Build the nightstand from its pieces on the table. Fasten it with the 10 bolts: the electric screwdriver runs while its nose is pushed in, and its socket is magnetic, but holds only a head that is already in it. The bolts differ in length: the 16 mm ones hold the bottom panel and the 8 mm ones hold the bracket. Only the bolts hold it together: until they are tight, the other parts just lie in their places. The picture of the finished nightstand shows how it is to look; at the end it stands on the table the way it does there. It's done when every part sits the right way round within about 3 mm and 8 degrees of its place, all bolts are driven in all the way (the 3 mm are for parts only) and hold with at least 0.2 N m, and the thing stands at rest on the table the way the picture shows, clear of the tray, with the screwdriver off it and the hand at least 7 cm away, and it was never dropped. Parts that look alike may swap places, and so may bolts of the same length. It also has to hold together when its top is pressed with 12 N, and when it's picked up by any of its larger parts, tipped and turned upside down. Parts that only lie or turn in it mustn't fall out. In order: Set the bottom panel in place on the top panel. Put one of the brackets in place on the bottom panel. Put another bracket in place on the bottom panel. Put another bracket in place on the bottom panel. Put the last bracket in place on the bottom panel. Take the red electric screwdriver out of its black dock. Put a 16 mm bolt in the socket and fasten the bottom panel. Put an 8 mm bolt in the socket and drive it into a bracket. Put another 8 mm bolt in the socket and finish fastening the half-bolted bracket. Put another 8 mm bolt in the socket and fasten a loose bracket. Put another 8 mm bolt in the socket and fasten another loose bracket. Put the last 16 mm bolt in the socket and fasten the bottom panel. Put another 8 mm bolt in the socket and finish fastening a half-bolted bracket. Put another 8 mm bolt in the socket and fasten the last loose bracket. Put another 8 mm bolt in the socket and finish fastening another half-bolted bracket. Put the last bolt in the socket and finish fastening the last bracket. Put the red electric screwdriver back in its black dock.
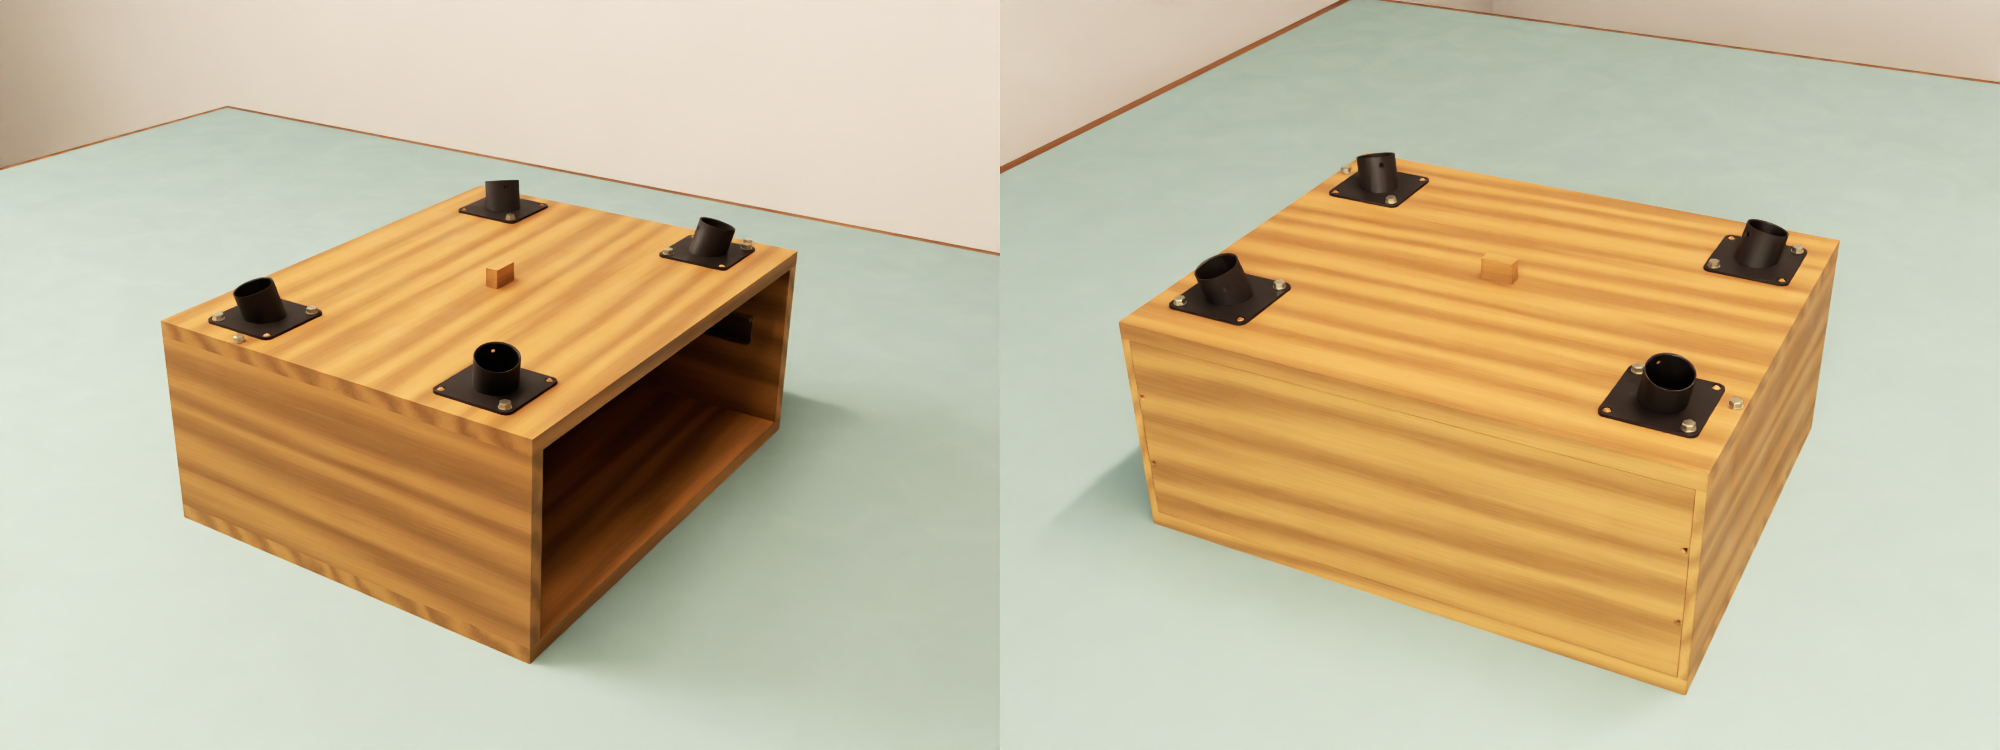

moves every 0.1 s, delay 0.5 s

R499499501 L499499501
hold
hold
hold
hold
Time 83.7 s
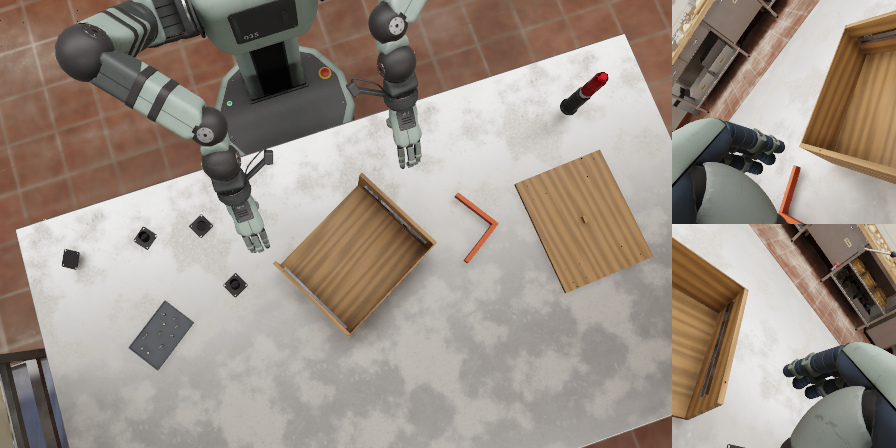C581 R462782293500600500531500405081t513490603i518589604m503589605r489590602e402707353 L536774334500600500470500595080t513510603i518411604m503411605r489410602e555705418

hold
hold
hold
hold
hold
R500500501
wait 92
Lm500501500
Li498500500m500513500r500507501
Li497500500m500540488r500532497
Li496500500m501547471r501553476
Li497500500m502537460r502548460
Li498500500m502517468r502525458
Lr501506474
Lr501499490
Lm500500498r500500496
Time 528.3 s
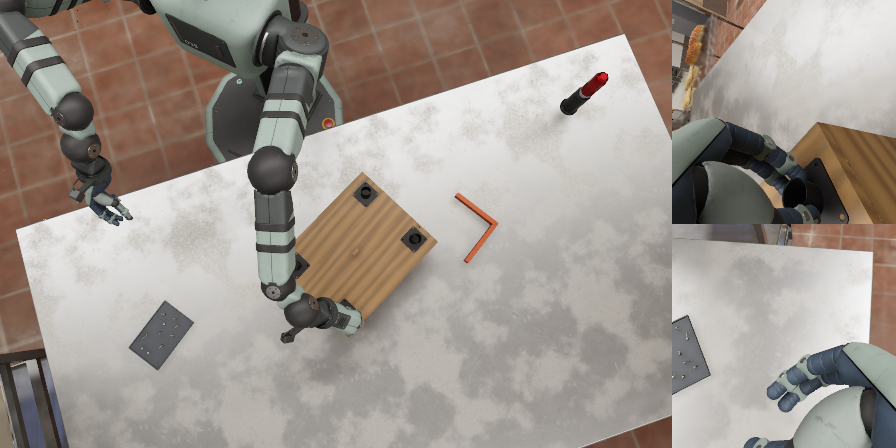C581 R388787297555562444424564496030t512518604i520561605m506561605r492534555e355719383 L508815244506596526413492549014t512475604i520449605m506448605r491466553e475739312

Lt500501500i500499500m500499500r500500501
hold
Lt500501500i500499500m500499500
Lt500501500i500499500m500498500
Lt500503500i500497500m500497500
Lt500505500i500492500m500493500
Li500490499r500500501
Li500490499m500496500r500501502
hold
Li500499500
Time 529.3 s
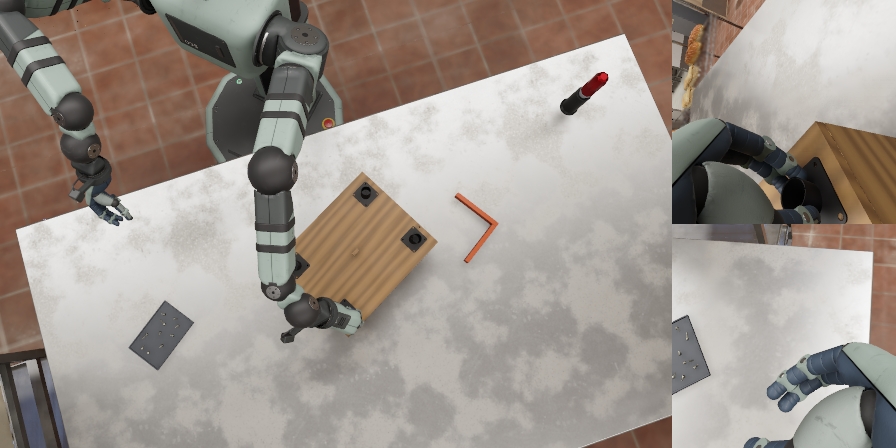C581 R388787297555562444424564496030t512518604i520561605m506561605r492534555e355719383 L508815244506596526413492549016t512476604i520448606m506446605r491466553e475739311

Lt500502500i500501501m500499500
Lt501504500i500500501m500497500
hold
hold
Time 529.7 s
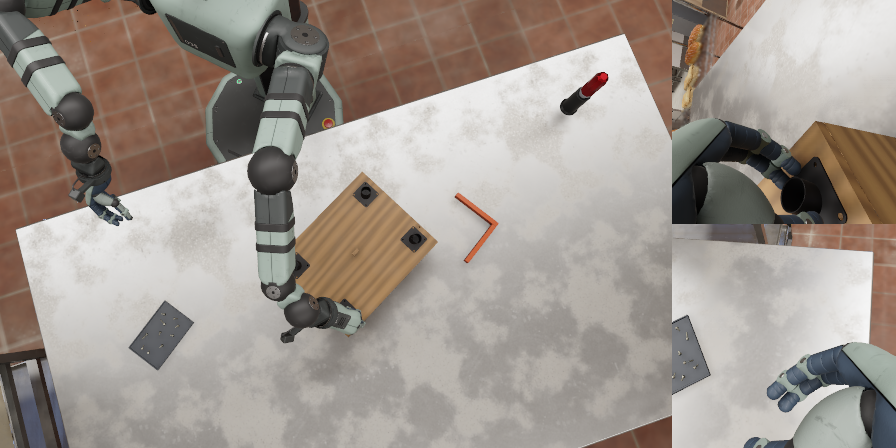C581 R388787297555562444424564496030t512518604i520561605m506561605r492534555e355719383 L508815244506596526413492549028t512481604i520438605m506440605r491466555e475739311

Lt500501500
hold
L500498502
L499496501
L499493500
L499486498
L499479497
L498478496
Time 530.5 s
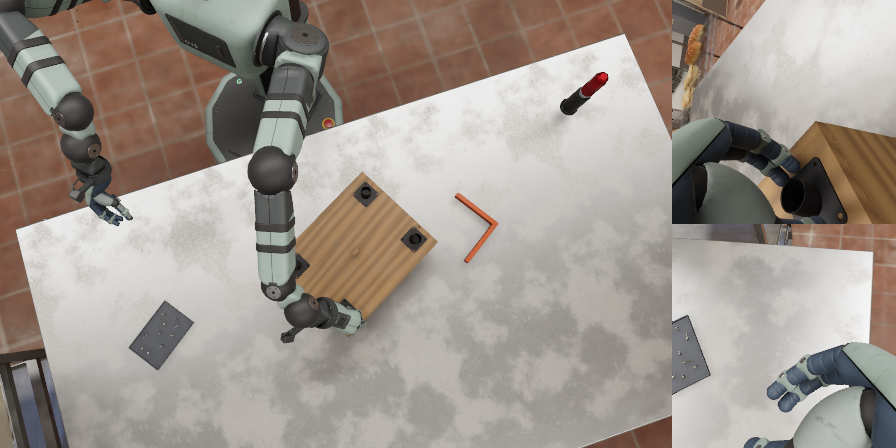C581 R388787297555562444424564496030t512518604i520561605m506561605r492534555e355719383 L508815244506596526413492549034t513484604i520437605m506437605r491467555e475739311

L498481497
L499488499
hold
hold
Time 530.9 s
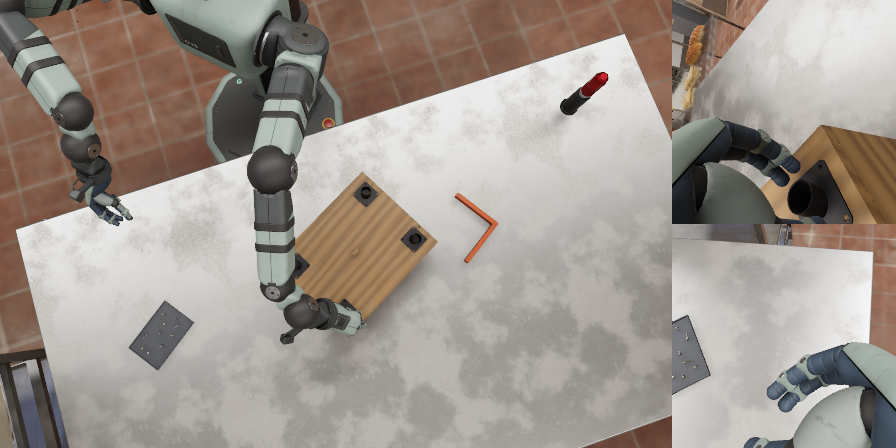C581 R388787297555562444424564496030t512518604i520561605m506561605r492534555e355719383 L508813244506596526413492549034t513484604i520437605m506437605r491467555e475738312

hold
hold
hold
L500499502
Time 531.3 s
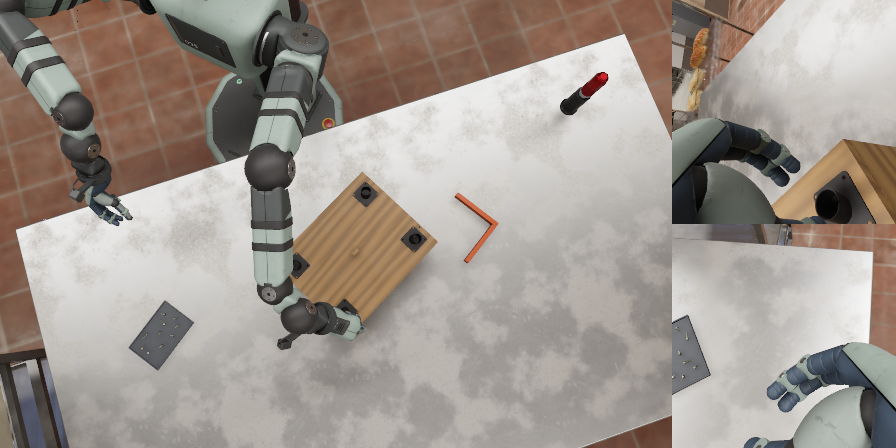C581 R388787297555562444424564496030t512518604i520561605m506561605r492534555e355719383 L508805242506596526413492549034t513484604i520437605m506437605r491467555e474737312

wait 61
L499498502498501501500
L499496503495501503500
L498492504490501508500
L496488505484502513500
R500499502 L493484506479503517500
L492483508475504519500
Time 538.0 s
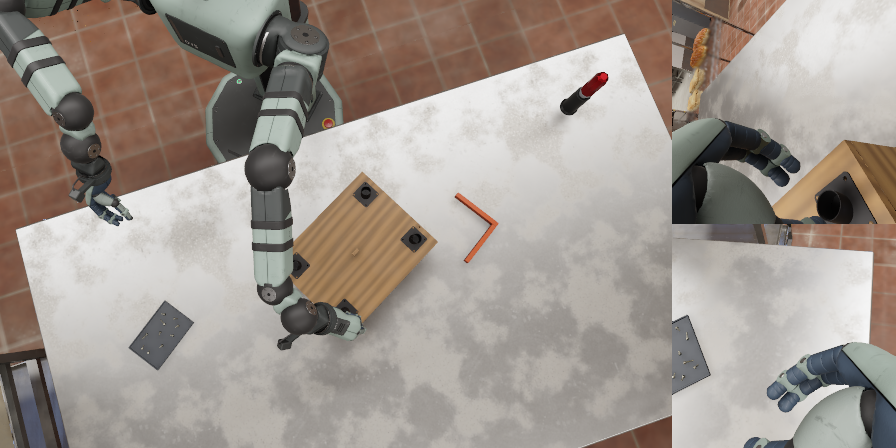C581 R388787297555562444424564496030t512518604i520561605m506561605r492534555e355719383 L508805242506596526413492549034t513484604i520437605m506437605r491467555e474737312

L491483507473504521500
L490484506473504522500
L490485506473504522500
L491485506473504521500
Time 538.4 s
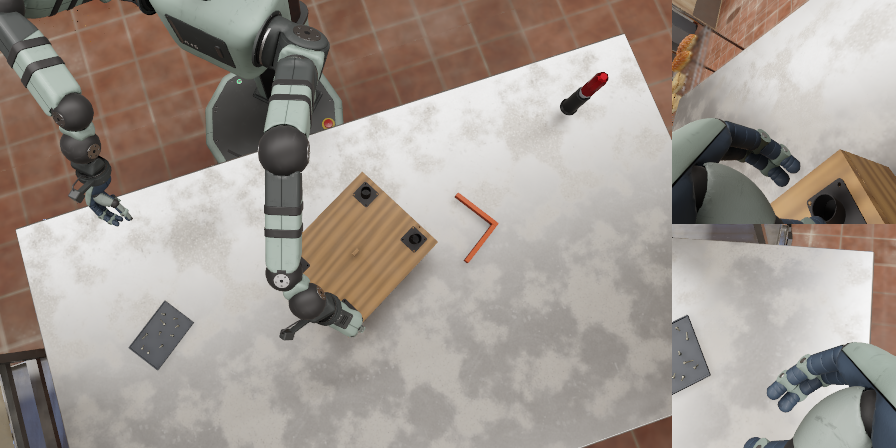C581 R388787297555562444424564496030t512518604i520561605m506561605r492534555e355719383 L507803242495599512415489552034t513484604i520437605m506437605r491467555e482726317

L490485506472504521500e547511522
L490485505472504522500e534513515
L490486505473504522500e524516506
L489486504473504522500e519522495
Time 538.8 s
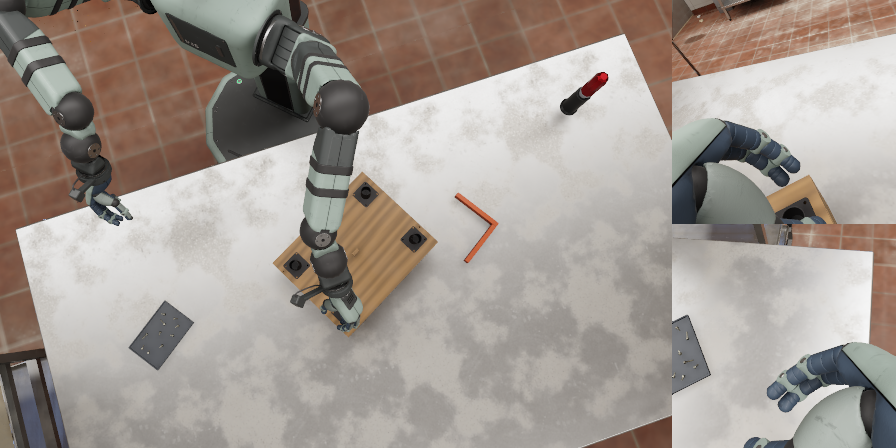C581 R388787297555562444424564496030t512518604i520561605m506561605r492534555e355719383 L501795243461588473423486563034t513484604i520437605m506437605r491467555e506712331

L490487503474504520500e515527486
L492489503476503518500e511533479
L495491503480502515500e506532479
L497493502486502510500e500524482
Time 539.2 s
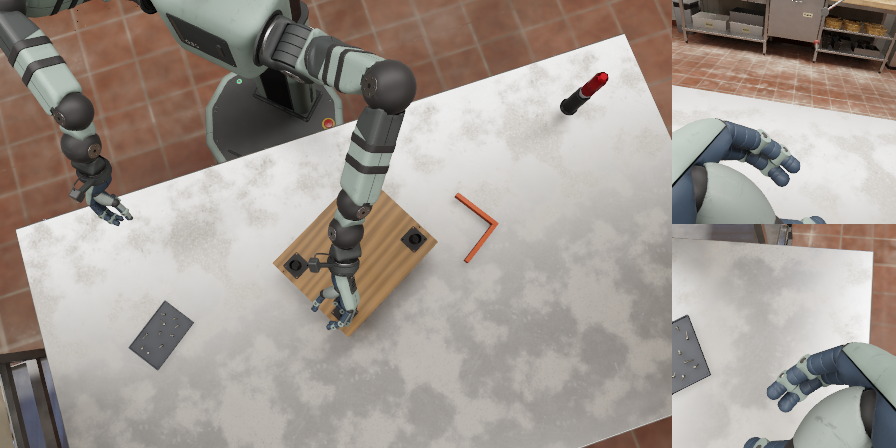C581 R388787297555562444424564496030t512518604i520561605m506561605r492534555e355719383 L496787244435554446431490572034t513484604i520437605m506437605r491467555e526716341

L497496502492502506500
Le499507493
L499499502
hold
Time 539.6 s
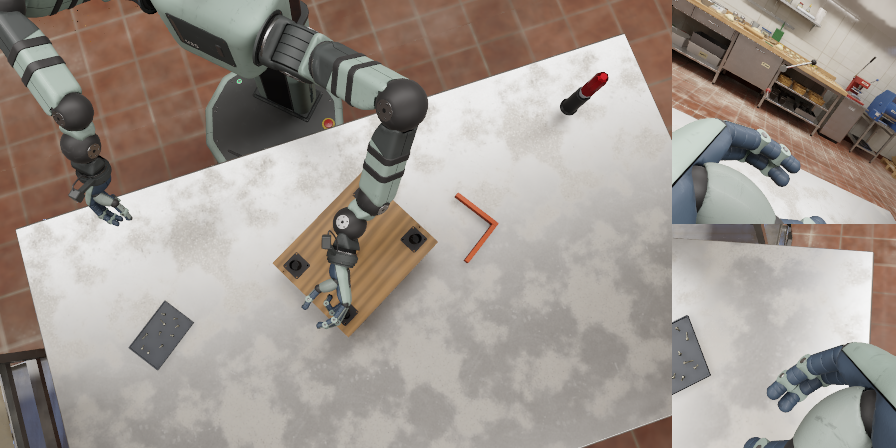C581 R388787297555562444424564496030t512518604i520561605m506561605r492534555e355719383 L492781245423512437437497577034t513484604i520437605m506437605r491467555e533726337

hold
hold
hold
hold
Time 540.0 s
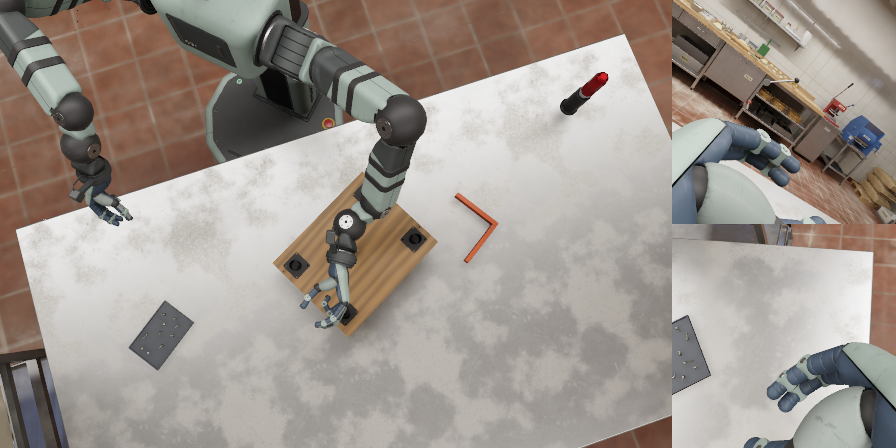C581 R388787297555562444424564496030t512518604i520561605m506561605r492534555e355719383 L491779245421500438438500579034t513484604i520437605m506437605r491467555e533732332

B498501506
B495502517
B491504532
B487505546
B483506558
B481507565
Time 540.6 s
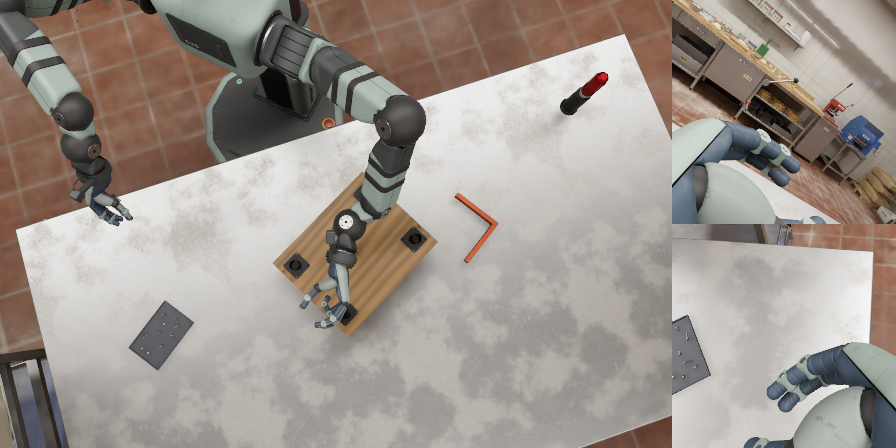C581 R388787297555562444424564496030t512518604i520561605m506561605r492534555e355719383 L491780245421500438438500579034t513484604i520437605m506437605r491467555e533732332

B479508571
B478508574
B479507573
B480507569
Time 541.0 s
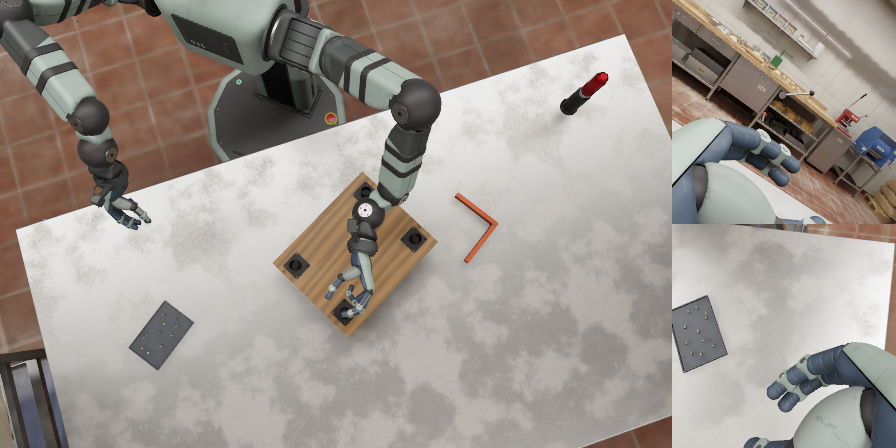C581 R401787295560562449424565490030t512518604i520561605m506561605r492534555e362719378 L509780252427500432432500573034t513484604i520437605m506437605r491467555e543732343

B482507562
B485506552
B489504540
B493503526
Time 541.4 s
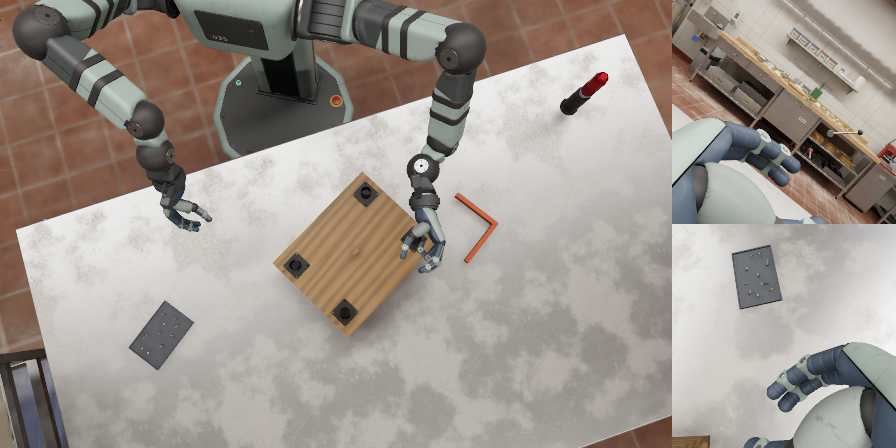C581 R435787295569562462428564474030t512518604i520561605m506561605r492534555e379719368 L549780275442500418418500558034t513484604i520437605m506437605r491467555e563732371

B497502512
B498502509
B496504518
B493508533
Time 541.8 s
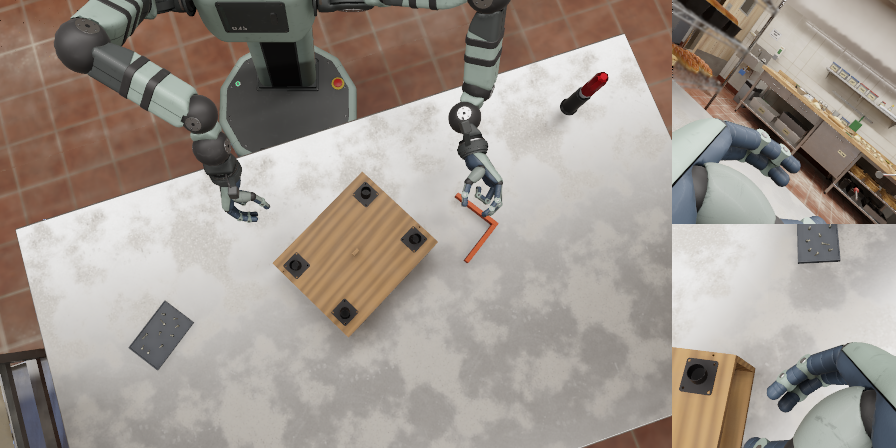C581 R465787301575562475434564461030t512518604i520561605m506561605r492534555e396719362 L580780303459500409409500541034t513484604i520437605m506437605r491467555e576732399

B491512547
B489515558
B487516566
B485517572
